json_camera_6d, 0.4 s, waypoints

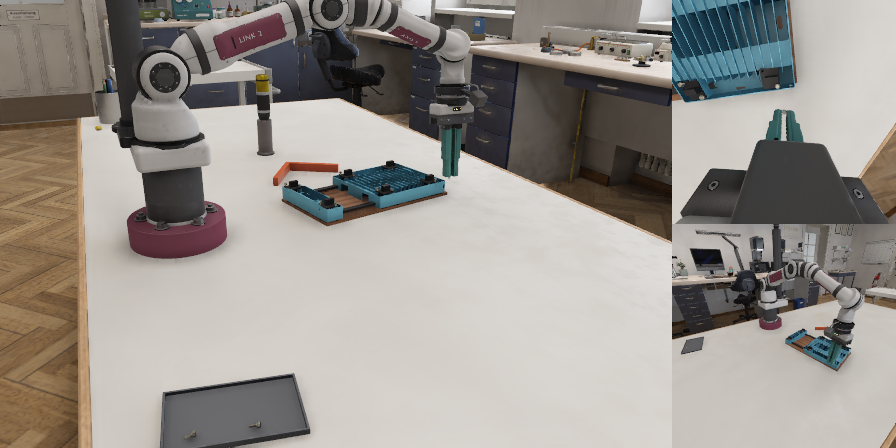R 237 -111 1221, 4 96 29, 93 -14 33, 6. Camera 1186, 0 -93 -38
{"arm": {"position": [0.237, -0.111, 1.221], "rotation": [-0.359, -0.260, 0.896, 0.933, -0.138, 0.334], "gripper": 0.006}}

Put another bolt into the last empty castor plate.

{"arm": {"position": [0.185, -0.155, 1.331], "rotation": [-0.530, -0.369, 0.763, 0.847, -0.201, 0.491], "gripper": 0.004}}
